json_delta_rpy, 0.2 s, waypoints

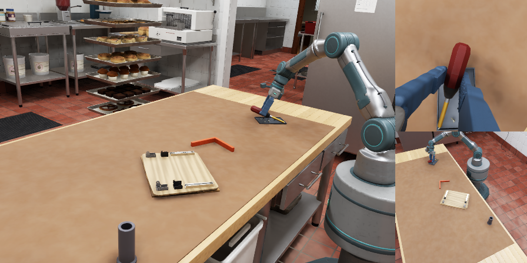R 651 -268 45, 28 24 -93, 46 -88 -8, 30. Base. Camera -102 1409 609, 53 -77 -36, -81 -59 7

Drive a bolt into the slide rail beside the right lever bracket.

{"arm": {"position": {"x": 6.4, "y": 4.1, "z": 7.5}, "rotation": {"roll": -0.1, "pitch": -0.4, "yaw": 0.0}, "grip": 0.00}}
